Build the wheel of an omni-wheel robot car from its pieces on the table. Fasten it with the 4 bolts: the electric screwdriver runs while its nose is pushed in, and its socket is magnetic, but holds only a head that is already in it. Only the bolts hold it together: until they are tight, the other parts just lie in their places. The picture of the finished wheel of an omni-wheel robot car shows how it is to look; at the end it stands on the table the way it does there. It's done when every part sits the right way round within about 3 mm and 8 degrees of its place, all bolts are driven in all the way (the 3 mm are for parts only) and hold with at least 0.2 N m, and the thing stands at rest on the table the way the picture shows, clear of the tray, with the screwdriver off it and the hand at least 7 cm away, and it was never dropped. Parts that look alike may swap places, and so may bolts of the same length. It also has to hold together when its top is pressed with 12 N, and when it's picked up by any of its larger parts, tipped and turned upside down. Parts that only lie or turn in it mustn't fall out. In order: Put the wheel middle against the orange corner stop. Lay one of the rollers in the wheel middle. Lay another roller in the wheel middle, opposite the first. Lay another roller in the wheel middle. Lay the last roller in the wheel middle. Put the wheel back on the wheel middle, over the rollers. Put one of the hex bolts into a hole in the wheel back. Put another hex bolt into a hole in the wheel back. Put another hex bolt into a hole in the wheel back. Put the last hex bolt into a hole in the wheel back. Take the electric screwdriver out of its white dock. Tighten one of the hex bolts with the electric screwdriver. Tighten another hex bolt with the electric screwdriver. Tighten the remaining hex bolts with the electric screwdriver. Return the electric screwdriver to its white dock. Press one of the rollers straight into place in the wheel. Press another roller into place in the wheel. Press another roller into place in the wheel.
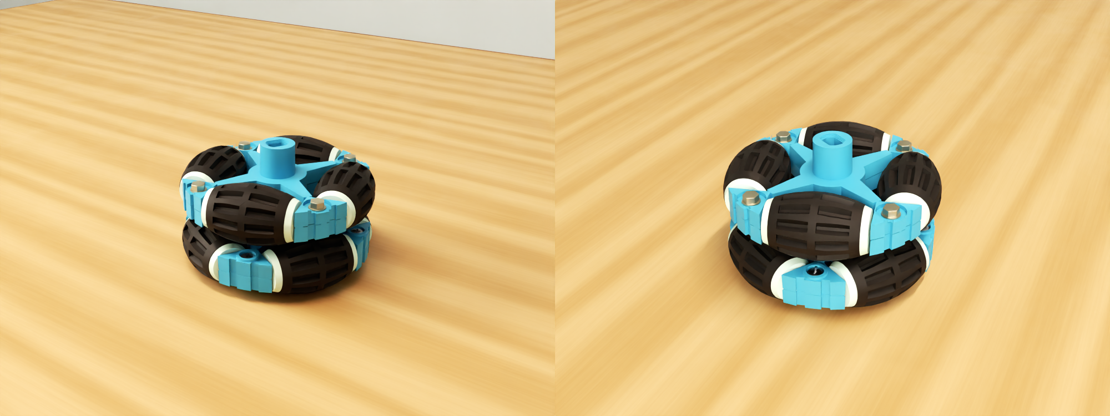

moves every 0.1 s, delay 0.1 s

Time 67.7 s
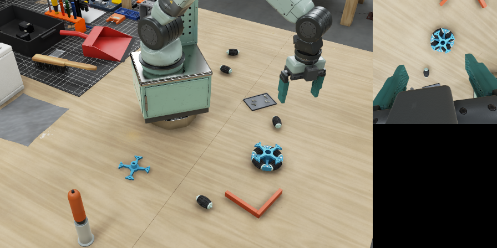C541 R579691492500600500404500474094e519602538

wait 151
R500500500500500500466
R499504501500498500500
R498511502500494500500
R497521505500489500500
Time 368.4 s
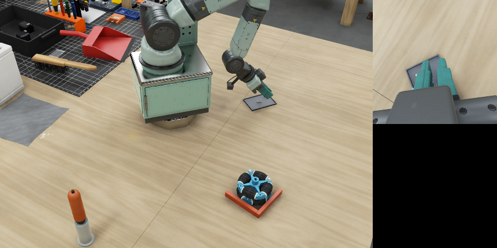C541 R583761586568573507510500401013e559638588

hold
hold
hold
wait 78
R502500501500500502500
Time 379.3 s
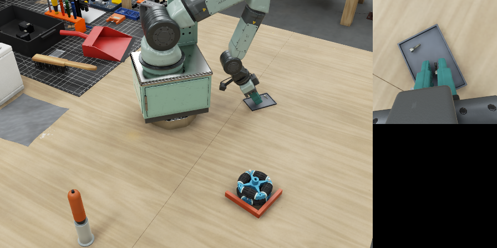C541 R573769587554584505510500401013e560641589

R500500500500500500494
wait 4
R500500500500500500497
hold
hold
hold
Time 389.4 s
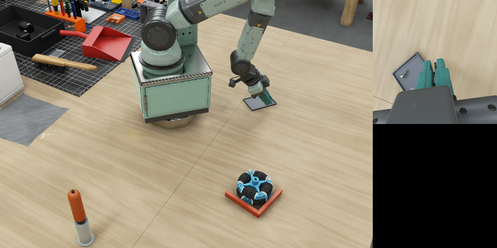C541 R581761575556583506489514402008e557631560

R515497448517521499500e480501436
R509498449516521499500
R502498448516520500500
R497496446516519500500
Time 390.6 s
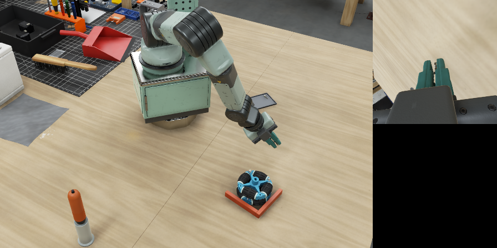C541 R576756511563577510426563479008e502638491

R466495472520522500500
R467496476520521501500
R469496481520521502500
R470495484520521501500
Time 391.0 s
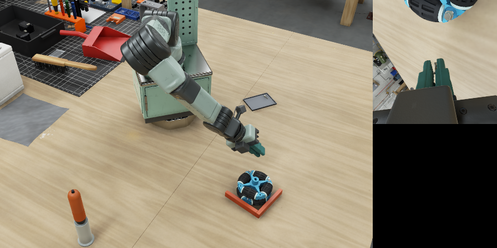C541 R561753498566574512425562524008e469647484

R473495484521521501500
R476496481521521502500
R479496477521520502500
R482496472521521502500
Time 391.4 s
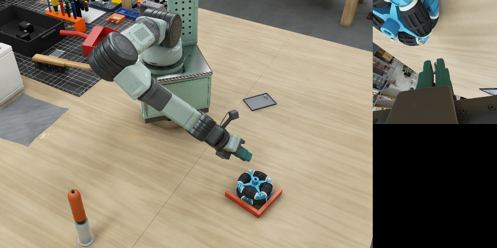C541 R548751490568572513440545566008e449652487

R485495468521521502500
R487495463521520502500e485511504
R490501464520518502500
R493510468518516502500
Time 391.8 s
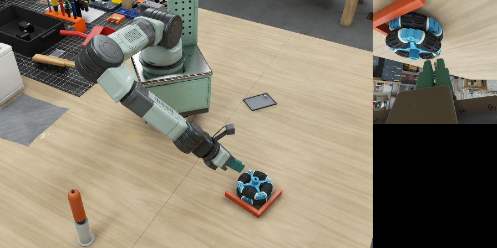C541 R540749476571569514464518591008e440656489

R499515480511510501500
R503515492504505500500
R503510499
hold
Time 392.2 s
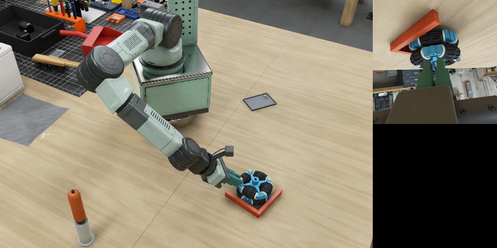C541 R539754467572568515479501598008e441663488

hold
hold
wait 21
R500502501
R500504501
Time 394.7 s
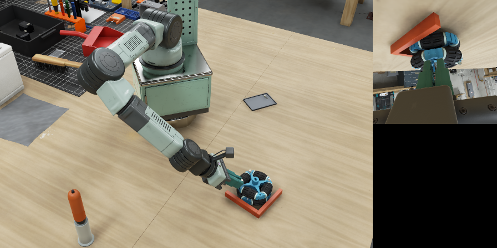C541 R540755467572568515479501598008e441664487

hold
hold
hold
hold
Re503497499
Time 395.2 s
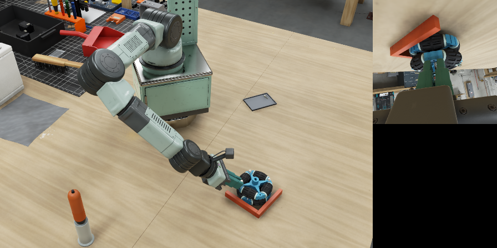C541 R540756467572568515479501598008e441664487

hold
R500502500
R500503499501500500500
R500503499
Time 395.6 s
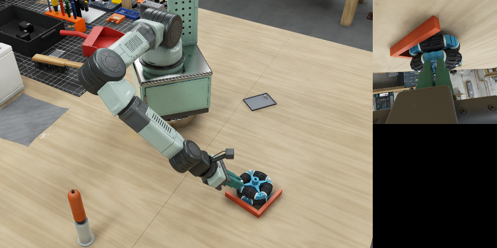C541 R540757467572568515479501598008e442664487

hold
R500501501
hold
hold
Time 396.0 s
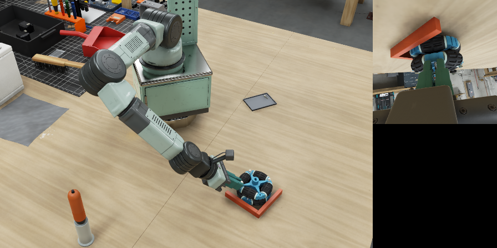C541 R540757467572568515479500598008e442664487

hold
R500502500
R500501500
hold
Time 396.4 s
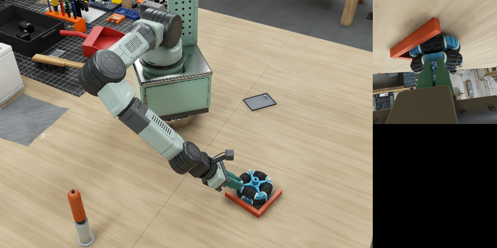C541 R540757467572567515479500598008e442665487

hold
hold
hold
hold
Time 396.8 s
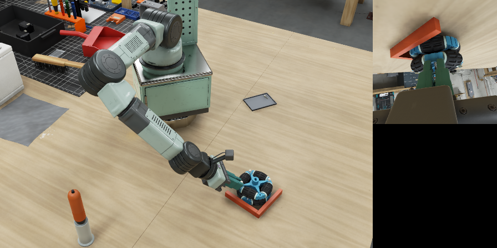C541 R540757467572567515479500598008e442665487

hold
hold
hold
Re518482496
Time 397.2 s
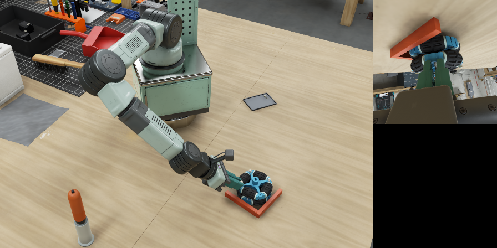C541 R540757467572567515479500598008e442665487

hold
hold
hold
R500501500
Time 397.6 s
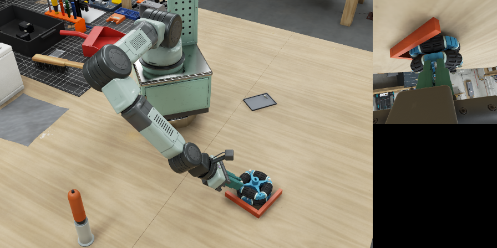C541 R540757467572567515479500598008e446660486

hold
hold
hold
hold
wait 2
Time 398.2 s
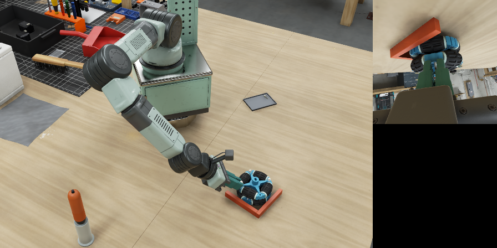C541 R539757467572567515479500598008e446660486

hold
hold
hold
hold
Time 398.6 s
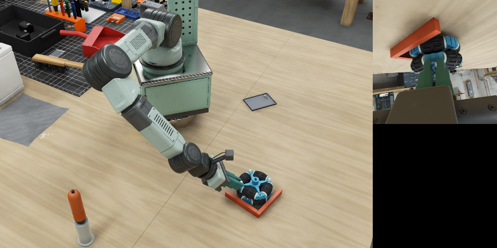C541 R539757467572567515479500598008e446660486

hold
hold
hold
hold
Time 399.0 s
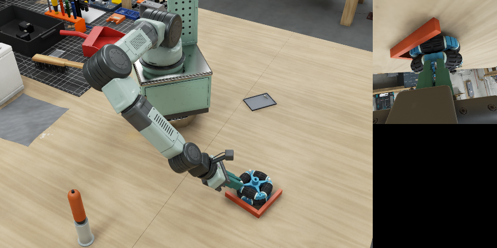C541 R539757467572567515479500598008e446660486

hold
hold
hold
hold
hold
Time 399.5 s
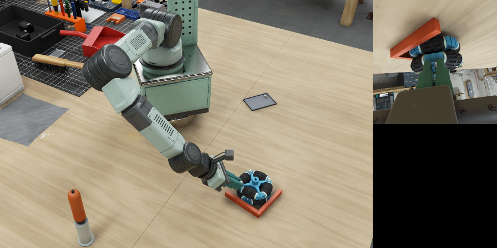C541 R539757467572567515479500598008e446660486

hold
hold
hold
hold
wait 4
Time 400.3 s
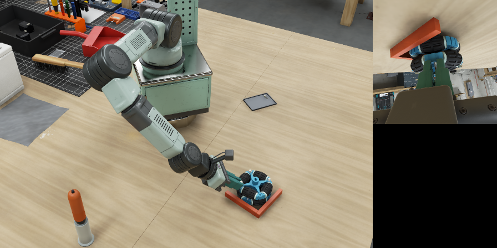C541 R539757467572567515479500598008e446660486

hold
hold
hold
R500501500
R500500500
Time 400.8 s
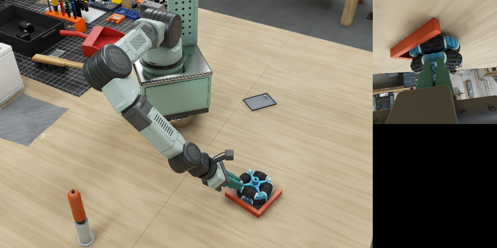C541 R539757467572567515479500598008e446660486

hold
hold
R500501499
hold
hold
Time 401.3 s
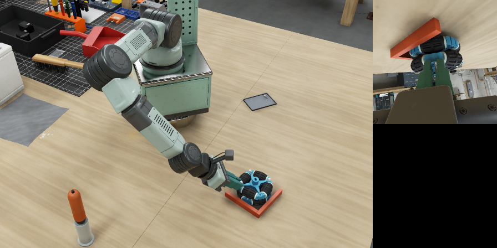C541 R539757467572567515479500598008e446660486

R500499500
hold
R500500500
R500501500
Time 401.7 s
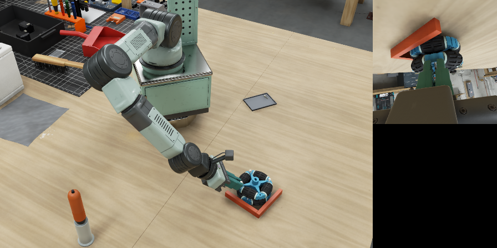C541 R539757467572568515479500598008e446660486

hold
R500501500
R500501500
R500501500
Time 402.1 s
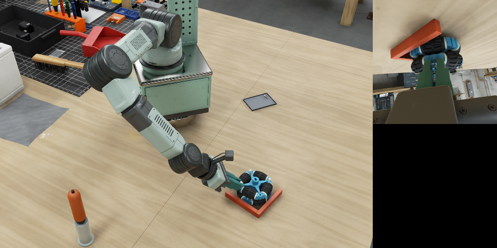C541 R539758467572568515479500598008e447660486

hold
hold
hold
hold
Re516486498
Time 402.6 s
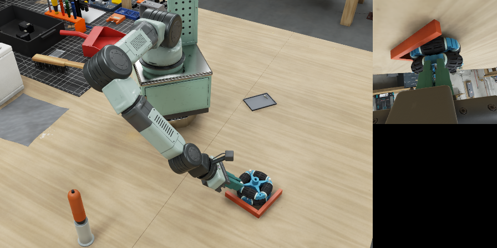C541 R539758467572568515479500598008e447660486

hold
hold
hold
hold
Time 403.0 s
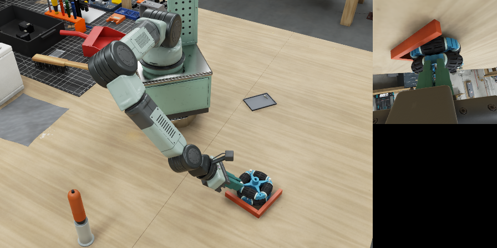C541 R539758467572568515479500598008e450657485

hold
hold
hold
hold
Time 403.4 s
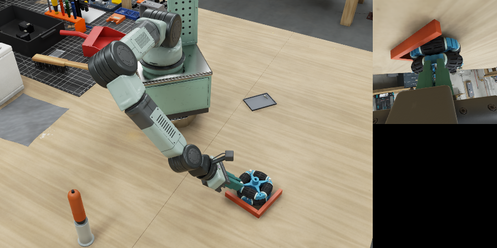C541 R539758467572568515479500598008e450657485

hold
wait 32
R500500500500500500505
hold
hold
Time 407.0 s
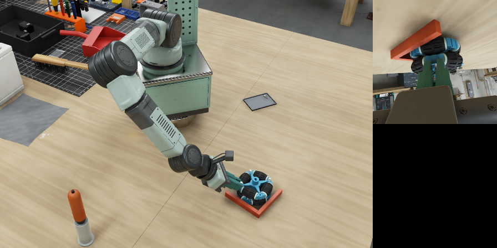C541 R539758467572568515479500598008e450657485

hold
hold
hold
hold
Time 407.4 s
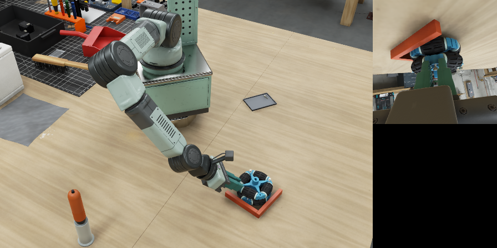C541 R539758467572568515479500598013e450657485

hold
hold
hold
hold
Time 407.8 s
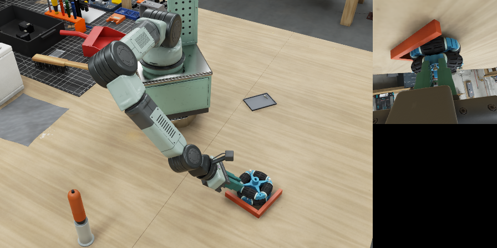C541 R539758467572568515479500598013e450657485

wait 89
R499498500
R495492499
R493482498
R494471499499500500500
R500467505496499500500
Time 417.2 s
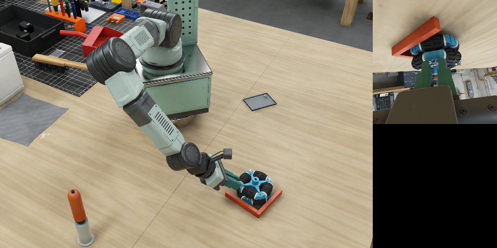C541 R538754466572568515479500598013e449654486

R516475518491495501500
R530484529487493501500
R537489534485492501500
R538489535484492501500
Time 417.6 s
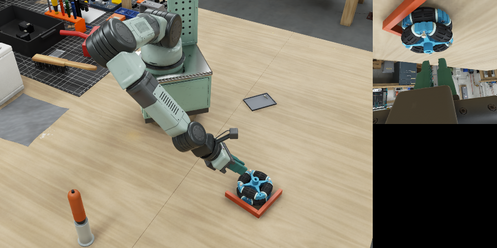C541 R543743473571570511474511596013e451643490

R536490534483491502500
R537490535483491503500
R539492535482490503500
R541494534481489503500
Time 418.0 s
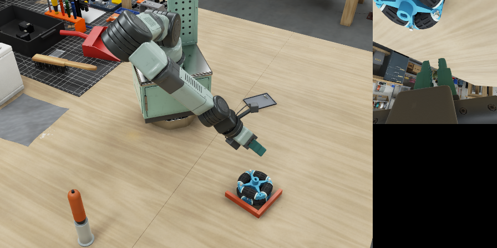C541 R560739488567574502461533586013e463637489

R542497532481489504500
R541498530480489505500
R539499533479488506500
R537500537479487506500
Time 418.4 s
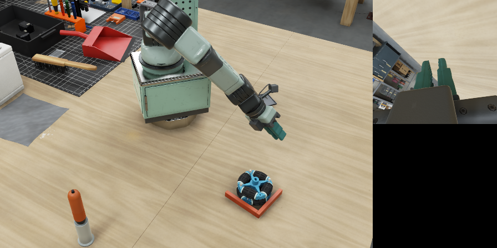C541 R577737502563577491446552566013e490630493

R532502541479486507500
R527503545479486508500
R522504548480487509500
R517505550480487509500
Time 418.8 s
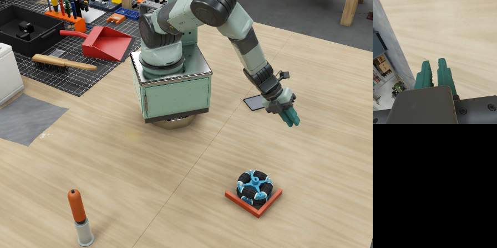C541 R592738519558579479429562535013e520623510

R511508552479486510500
R504510552480487510500
R498510551481488510500
R494510550482488511500
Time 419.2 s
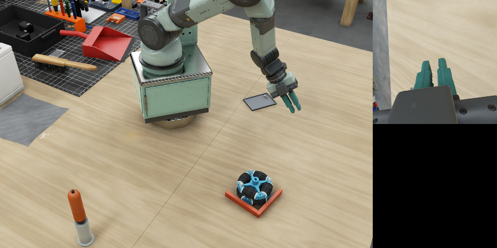C541 R597741538553579468418557505013e542622534

R491512550483488512500
R489515551484488512500
R488518550485489511500
R486520552485489511500
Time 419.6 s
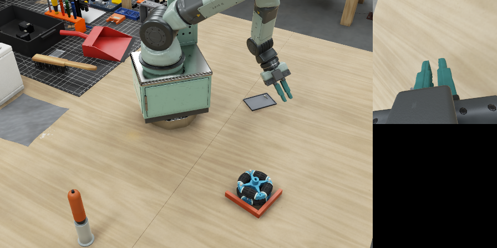C541 R593747562547577456412539474013e554627558

R484519549486490511500
R483519547487491511500
R484519541488492510500
R486518534489493509500
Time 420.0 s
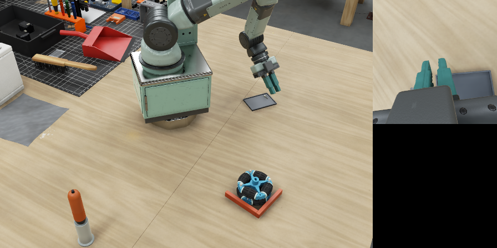C541 R587755583541574446412516454013e560638580

R490513524492495507500
R495508515496496505500
R498503506
hold
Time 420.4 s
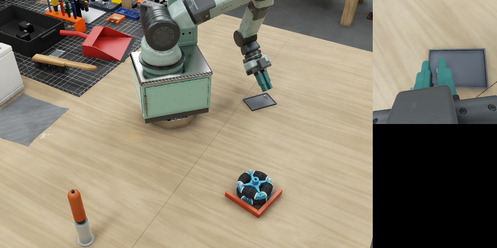C541 R582761595538571441416501446013e562647592

R500500500
hold
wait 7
R500501500499500500500
R501506499
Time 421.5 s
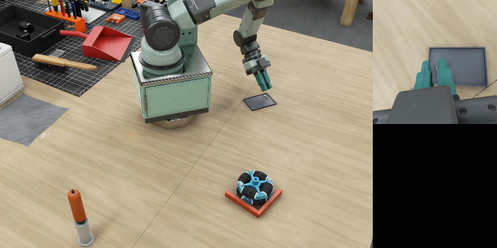C541 R582761595538571441416500446013e562647592

R502511499
R501514499
R501513499
R500511500
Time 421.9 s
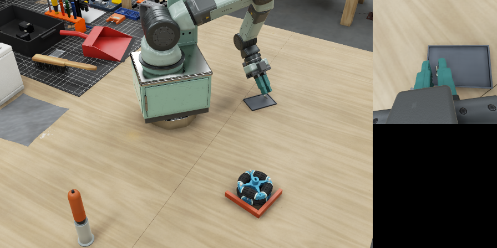C541 R583765595538571441416500446013e563650593

R500508500
hold
hold
hold
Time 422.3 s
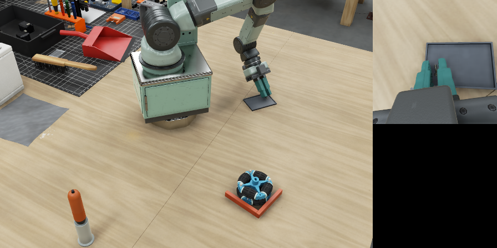C541 R583769594538571441416500446013e564654594

R500500500500500500494
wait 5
R500500500500500500497
hold
hold
Re497497507
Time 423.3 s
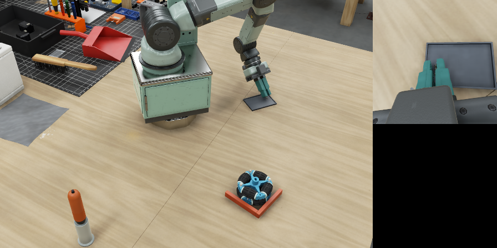C541 R583768594538571441416500446008e564654594

hold
hold
hold
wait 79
R500498500
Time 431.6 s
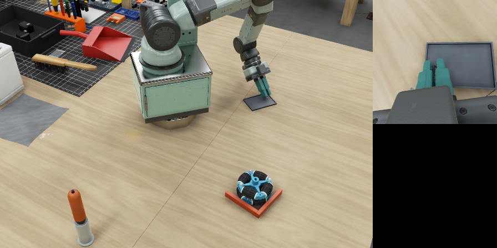C541 R583768594538571441416500446008e563653596

R500491499
R500483494501500500500
R502477482505501501500
R503477469510502502500
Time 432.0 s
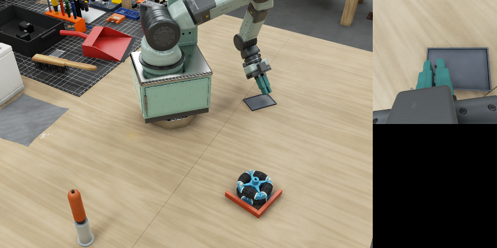C541 R583764592538572442416501446008e562649594

R506483458513503502500
R506488451515503502500
R502491449515504502500
R498491451515504502500
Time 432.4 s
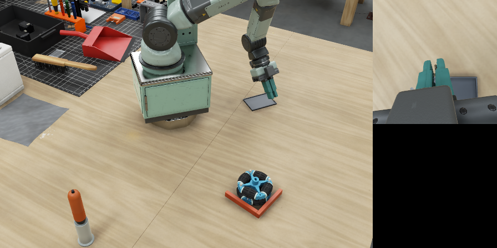C541 R585757577535581453414507449008e559634573

R497491450514503503500
R497491451513503503500
R495493452513503503500
R493495453513503503500
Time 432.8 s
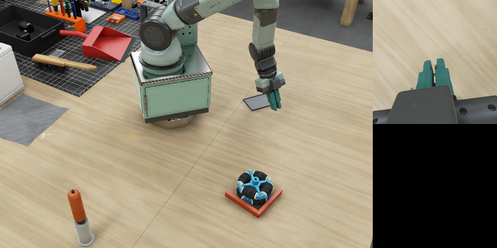C541 R583753553529591472411515457008e550624550

R490496453513504503500e473489461
R488496454512504503500
R485498458511503504500
R483498461511503503500
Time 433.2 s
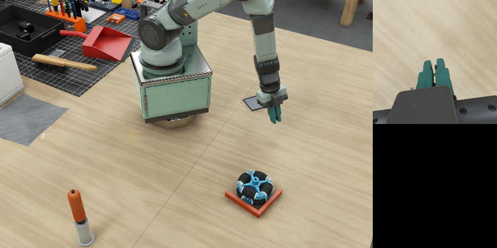C541 R579751533523596487408518465008e538619534

R483498461512504503500e505496517
R482497459512504504500
R481496459513503505500
R478496455514504505500
